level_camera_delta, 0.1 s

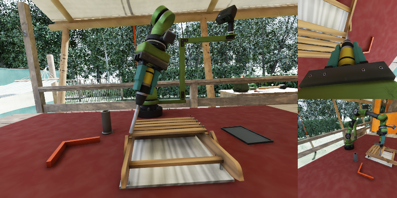R -17 34 409, -31 93 -19, -80 -37 -48, 34. Camera 243, -1 16 99, 100 5 0

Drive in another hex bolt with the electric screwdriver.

R504497504498500503490
